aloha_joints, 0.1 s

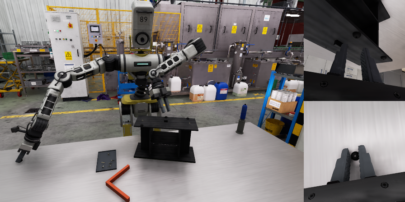R joints 63 64 -109 53 61 -45 -80, 400 -684 16, 7 -57 -82, -99 -12 0, 16. L joints 115 14 -121 118 69 -76 -54, 436 69 234, 54 19 -82, -32 95 0, 24. Torso joints 447. Base. Camera 1197 -186 570, -92 21 -34, 22 97 1
[2.003, 0.241, -2.115, 2.055, 1.208, -1.318, -0.944, 0.22, 1.102, 1.123, -1.896, 0.921, 1.064, -0.778, -1.392, 0.14, 0.447, 0.000, 0.000, 0.000]

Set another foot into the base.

[2.003, 0.240, -2.115, 2.053, 1.209, -1.318, -0.944, 0.22, 1.100, 1.120, -1.897, 0.917, 1.064, -0.776, -1.390, 0.11, 0.447, 0.000, 0.000, 0.000]
